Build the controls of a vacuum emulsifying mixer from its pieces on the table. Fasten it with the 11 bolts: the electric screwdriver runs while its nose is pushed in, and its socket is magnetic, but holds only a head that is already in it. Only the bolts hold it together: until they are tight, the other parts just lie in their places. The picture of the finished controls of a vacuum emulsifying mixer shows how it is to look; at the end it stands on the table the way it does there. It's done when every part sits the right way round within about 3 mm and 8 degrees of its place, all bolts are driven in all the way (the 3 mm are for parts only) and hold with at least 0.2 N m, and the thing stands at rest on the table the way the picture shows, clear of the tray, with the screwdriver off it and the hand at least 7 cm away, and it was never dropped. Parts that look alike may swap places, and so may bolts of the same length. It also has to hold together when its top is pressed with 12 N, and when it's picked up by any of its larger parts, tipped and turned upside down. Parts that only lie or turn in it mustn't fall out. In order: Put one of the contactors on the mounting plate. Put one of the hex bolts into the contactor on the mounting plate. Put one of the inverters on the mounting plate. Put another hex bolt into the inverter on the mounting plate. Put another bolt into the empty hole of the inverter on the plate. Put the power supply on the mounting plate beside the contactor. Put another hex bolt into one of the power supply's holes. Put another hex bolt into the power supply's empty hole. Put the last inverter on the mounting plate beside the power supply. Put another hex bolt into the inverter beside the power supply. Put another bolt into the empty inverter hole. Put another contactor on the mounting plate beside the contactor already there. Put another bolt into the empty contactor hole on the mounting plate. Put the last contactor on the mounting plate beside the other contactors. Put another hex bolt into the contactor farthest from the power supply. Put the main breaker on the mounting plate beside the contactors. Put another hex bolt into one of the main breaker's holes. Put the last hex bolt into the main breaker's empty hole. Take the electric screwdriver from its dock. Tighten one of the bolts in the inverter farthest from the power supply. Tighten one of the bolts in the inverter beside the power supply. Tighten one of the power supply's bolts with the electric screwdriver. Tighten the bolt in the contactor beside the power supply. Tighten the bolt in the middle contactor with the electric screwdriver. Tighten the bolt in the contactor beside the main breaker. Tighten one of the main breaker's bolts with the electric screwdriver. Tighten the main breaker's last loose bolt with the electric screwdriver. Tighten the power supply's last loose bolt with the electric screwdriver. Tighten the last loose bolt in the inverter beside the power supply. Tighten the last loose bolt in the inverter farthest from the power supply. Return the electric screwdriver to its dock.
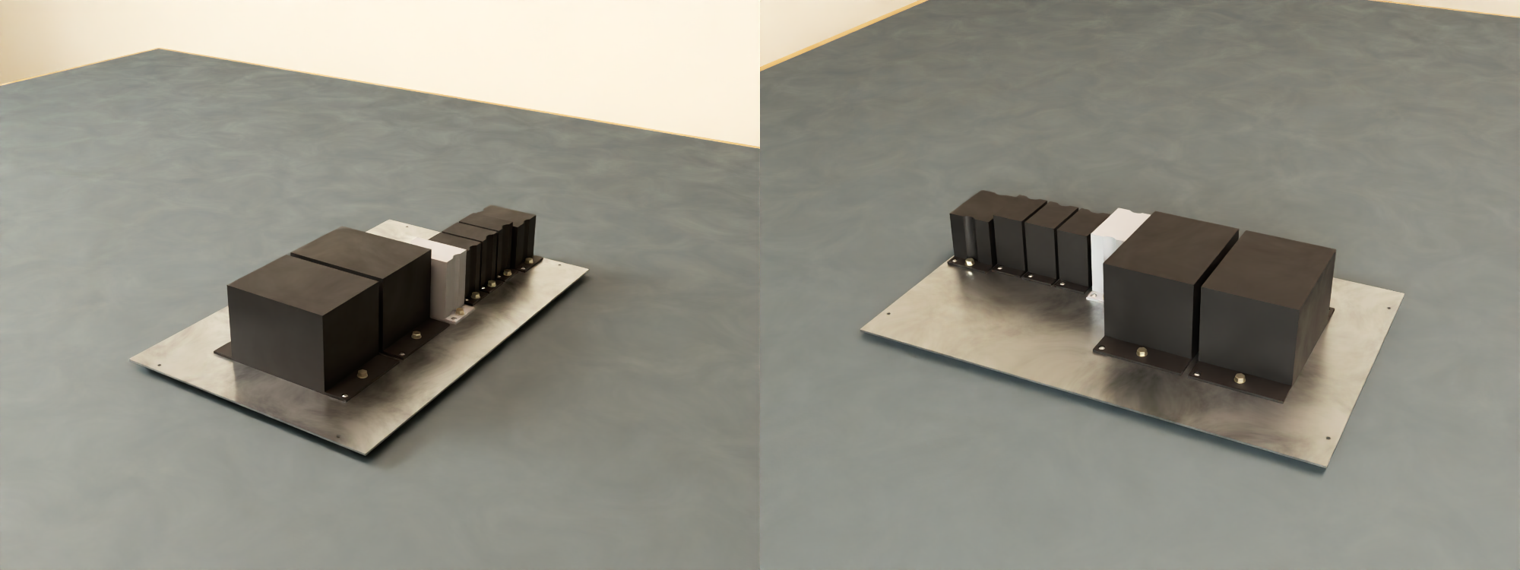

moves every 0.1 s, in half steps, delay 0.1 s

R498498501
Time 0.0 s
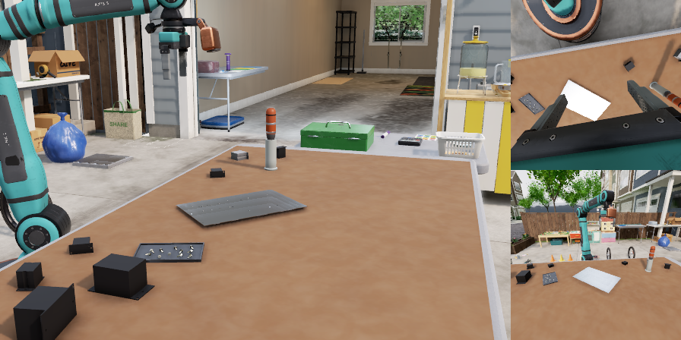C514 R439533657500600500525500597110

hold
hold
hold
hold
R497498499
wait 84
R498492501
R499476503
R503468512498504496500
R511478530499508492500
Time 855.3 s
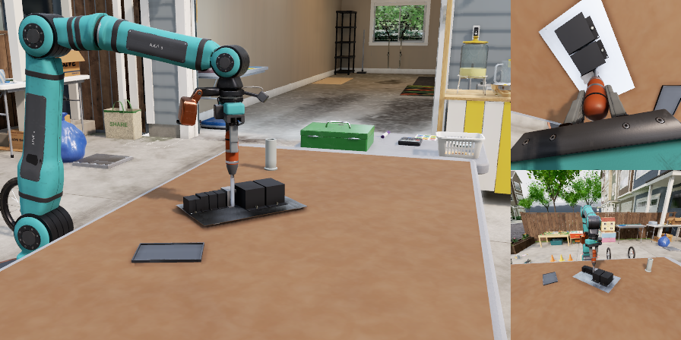C514 R483577606500600500526500403035

R506464478
R515466459
R524482446
R541492449
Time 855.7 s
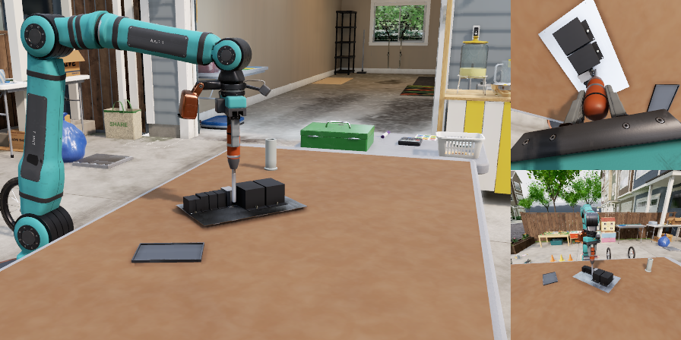C514 R486573598500600500526500403035

R554496463
R561498489
R556498508
R545498518
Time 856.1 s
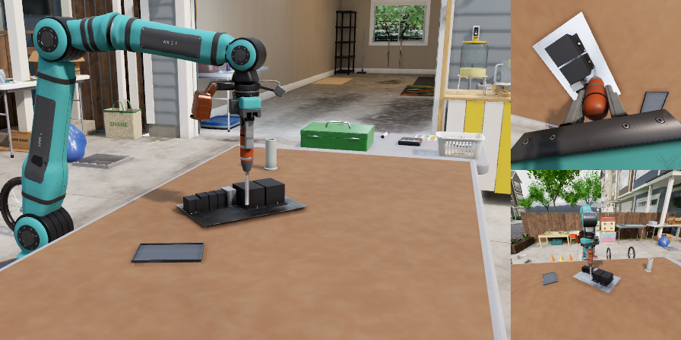C514 R497573596500600500526500403035

R533498516
R520496511
hold
hold
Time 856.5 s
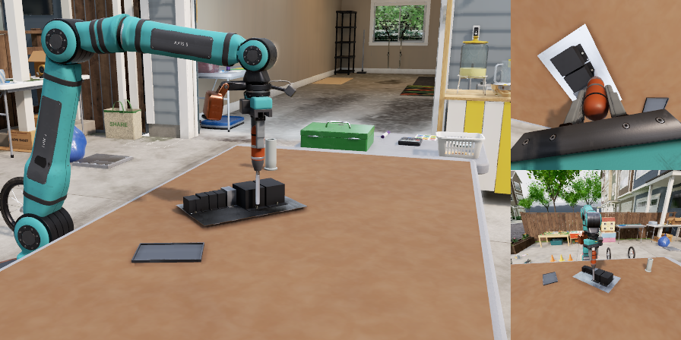C514 R501573598500600500526500403035

hold
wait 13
R497496503
R494500511
R490504517
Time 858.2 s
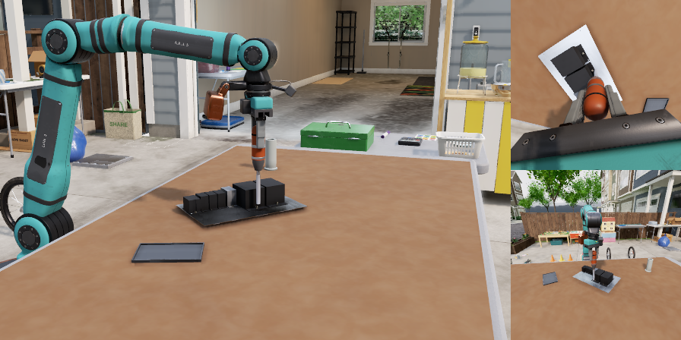C514 R500573599500600500526500403035

R490506517
R493508514
R496506506
R497504503
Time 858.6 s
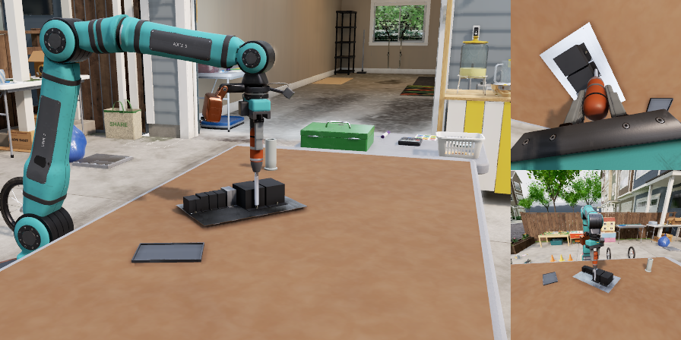C514 R499575601500600500526500403035

R498502501
hold
R500500500
hold
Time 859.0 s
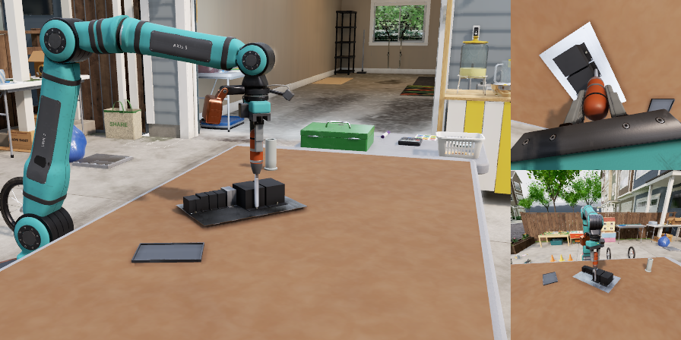C514 R500576601500600500526500403035

R498500501
R498500501
R498502501
hold
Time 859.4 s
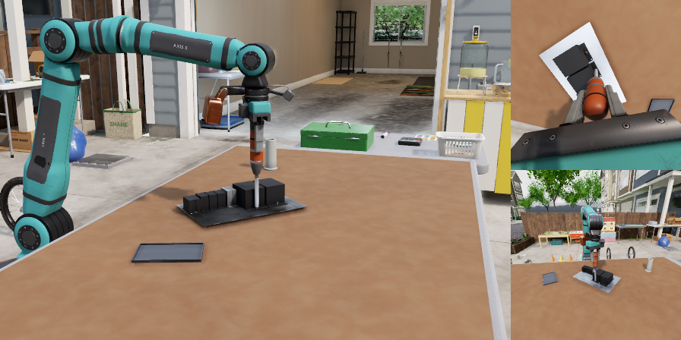C514 R500576601500600500526500403035

hold
R499502503
hold
R498504501
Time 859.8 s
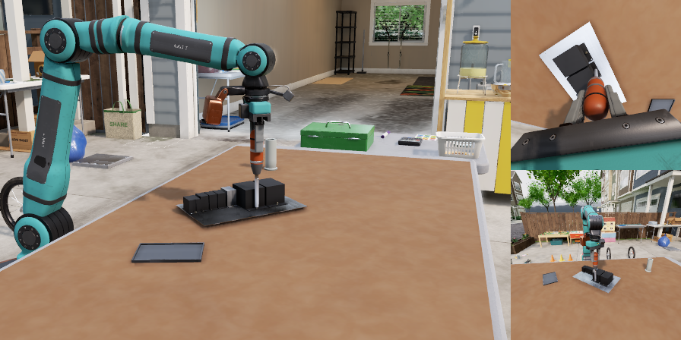C514 R500577601500600500526500403035

hold
hold
hold
hold
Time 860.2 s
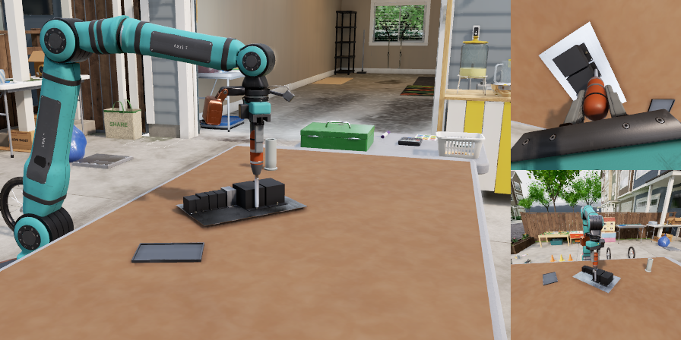C514 R500577601500600500526500403035

R498504501
hold
R498506501
hold
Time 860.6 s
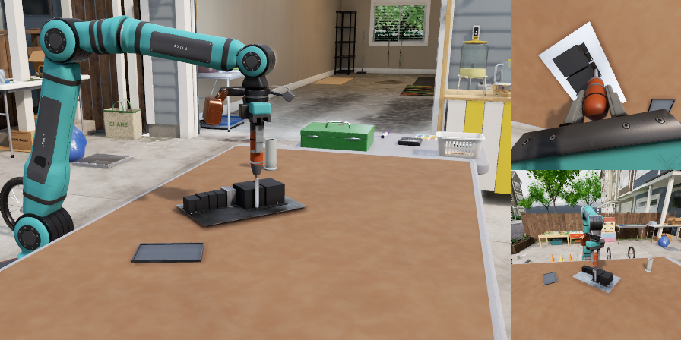C514 R500577601500600500526500403035

hold
R500504500
hold
R500506500
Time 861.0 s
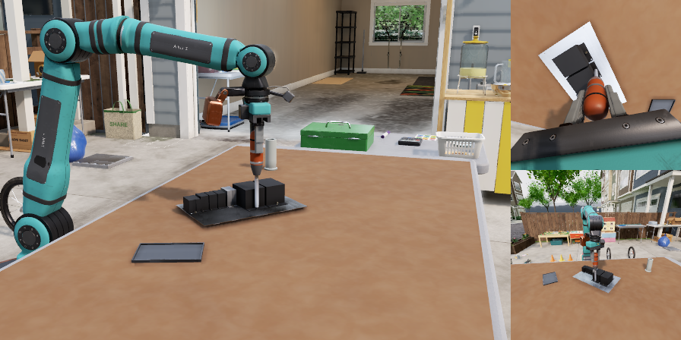C514 R500577601500600500526500403035

hold
hold
R498504501
hold
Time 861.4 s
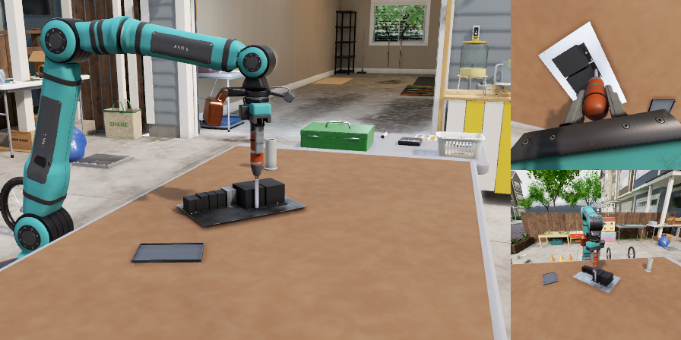C514 R500577601500600500526500403035

R498504501
hold
R498506501
hold
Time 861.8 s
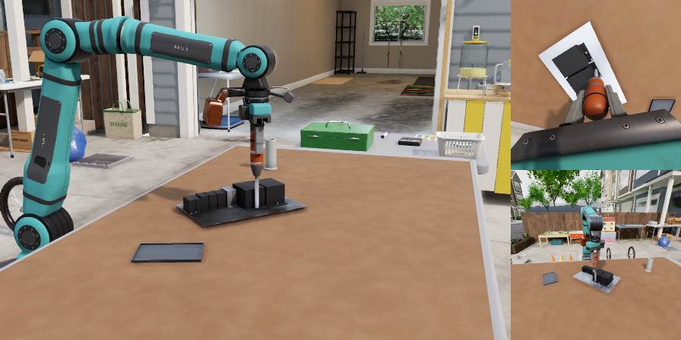C514 R500578601500600500526500403035

hold
hold
hold
hold
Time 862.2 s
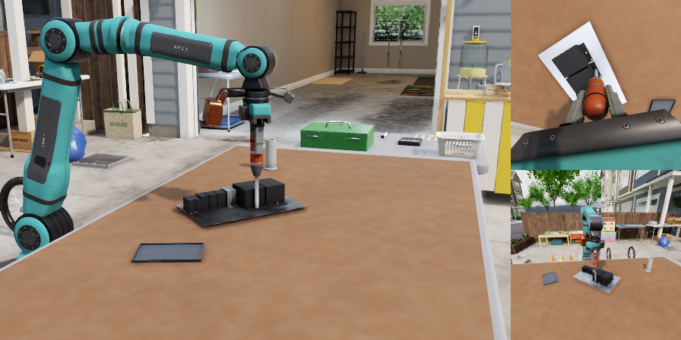C514 R500578601500600500526500403035

R498504501
R498506501
hold
hold
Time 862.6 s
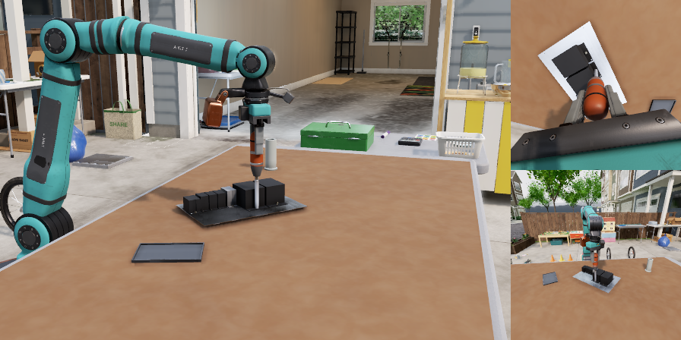C514 R500578601500600500526500403035

hold
hold
hold
hold
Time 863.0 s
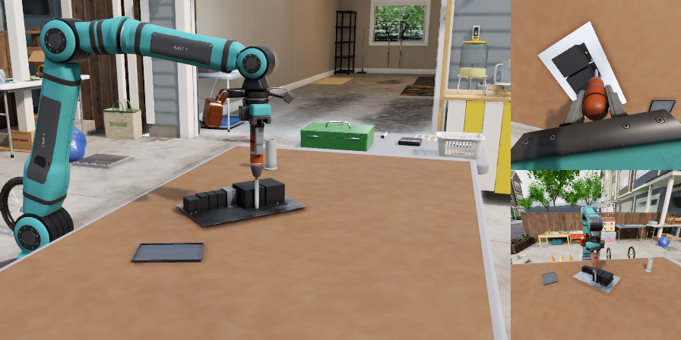C514 R500578601500600500526500403035

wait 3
R498502501
R498494501
R500484500
R507474495
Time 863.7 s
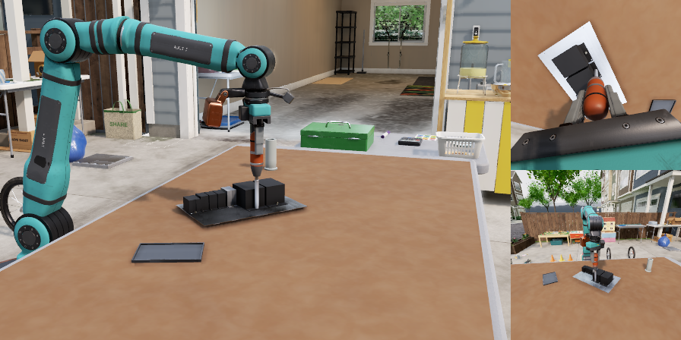C514 R500577601500600500526500403035

R517468495
R537472504
R551484517
R557492525
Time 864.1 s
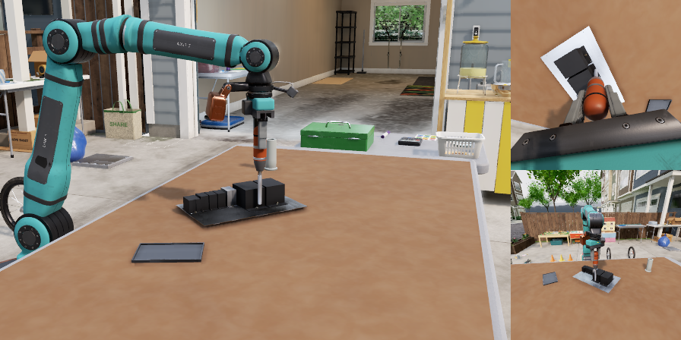C514 R505573602500600500526500403035

R551494526
R538494523
R529496516
R517498508
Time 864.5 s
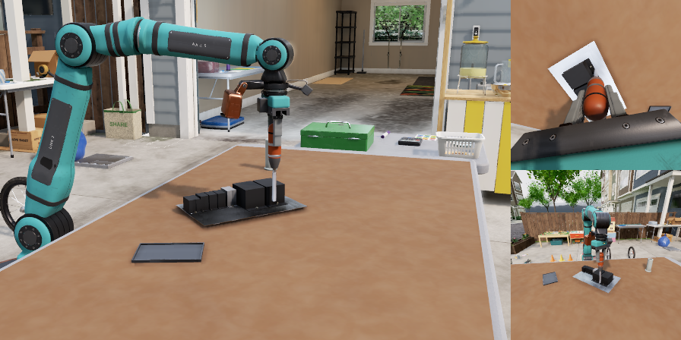C514 R513573606500600500526500403035

R506496504
hold
R498494501
hold
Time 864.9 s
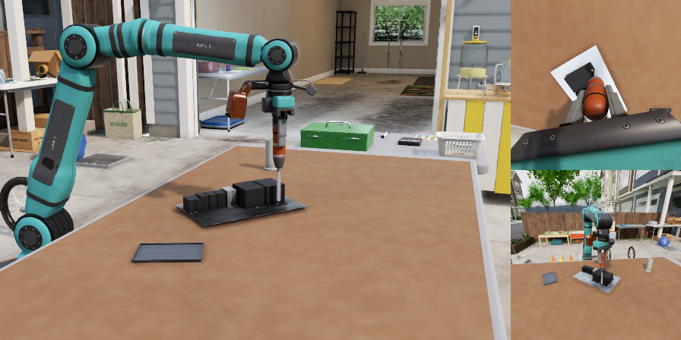C514 R515573606500600500526500403035

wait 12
R497496503
R495500513
R494504520
R493506518
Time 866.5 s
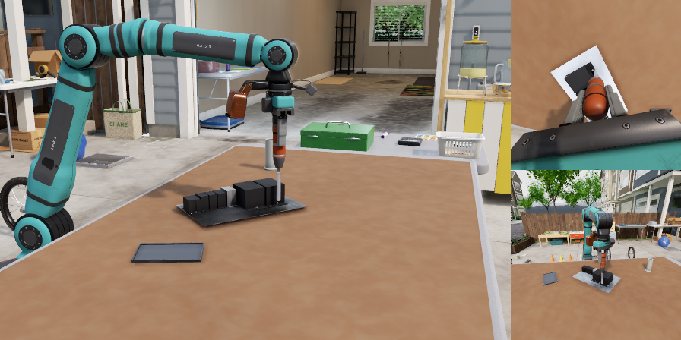C514 R514574607500600500526500403035

R494506511
R495506504
R498504501
hold
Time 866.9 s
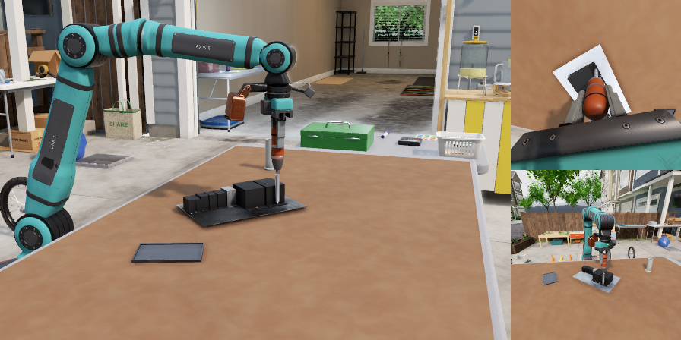C514 R514576609500600500526500403035

R500500500
hold
R498502501
R497504499
R497504499
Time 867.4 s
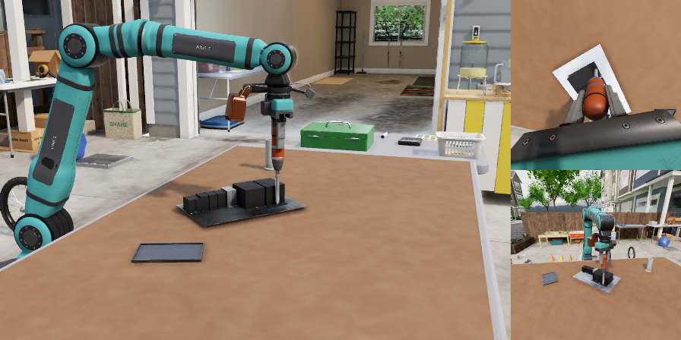C514 R514576609500600500526500403035

R497504499
hold
hold
hold
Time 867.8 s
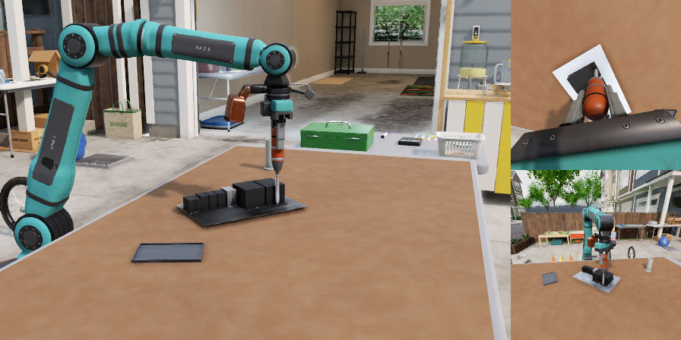C514 R514577609500600500526500403035

R498502501
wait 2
R498502501
R498504501
hold
R498506501
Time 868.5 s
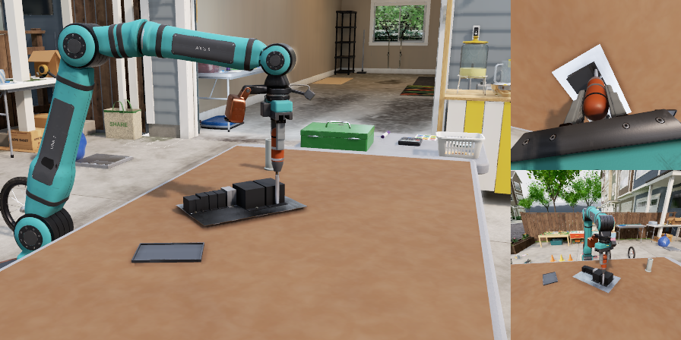C514 R514577609500600500526500403035

hold
hold
R500504500
hold
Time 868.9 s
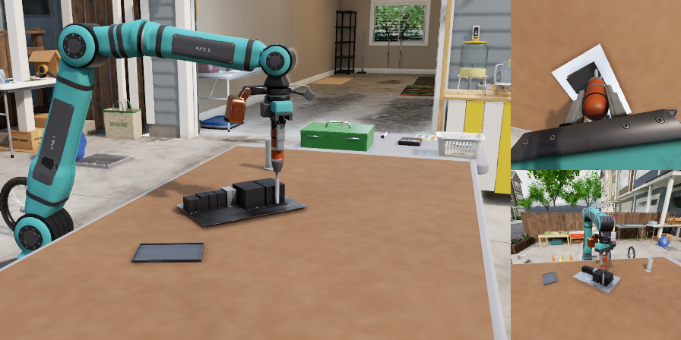C514 R514577609500600500526500403035

hold
R498504501
hold
R498504501
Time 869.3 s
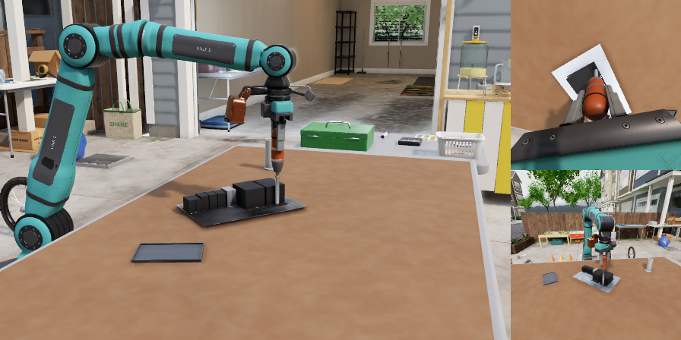C514 R514577609500600500526500403035

hold
hold
R498504501
hold
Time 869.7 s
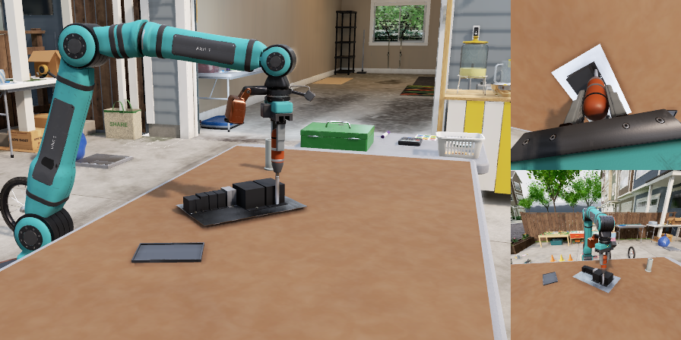C514 R514577609500600500526500403035

hold
R497504499
hold
R497506499
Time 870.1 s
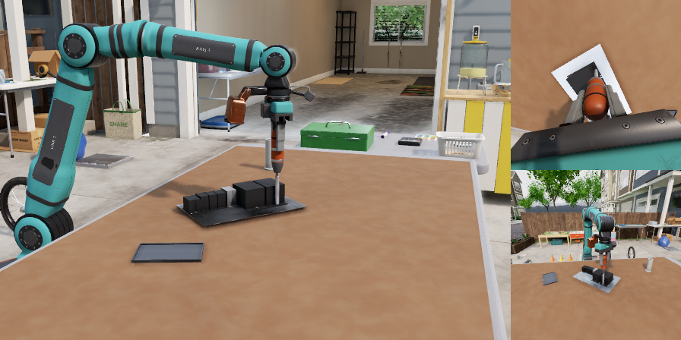C514 R514578609500600500526500403035

hold
R498506501
hold
hold
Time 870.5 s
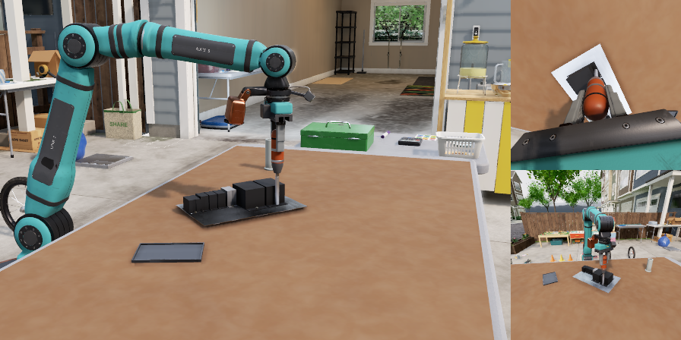C514 R514578609500600500526500403035

hold
hold
hold
hold
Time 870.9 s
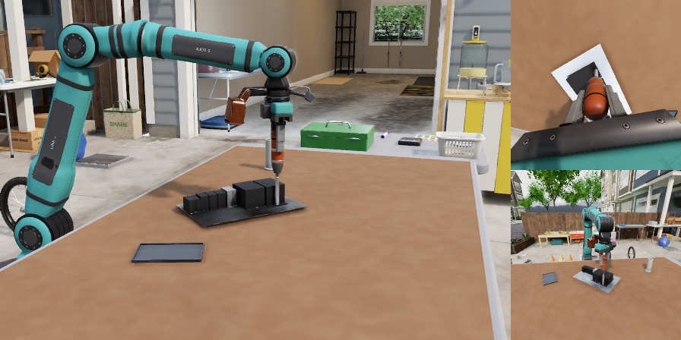C514 R514578609500600500526500404035

hold
hold
hold
hold
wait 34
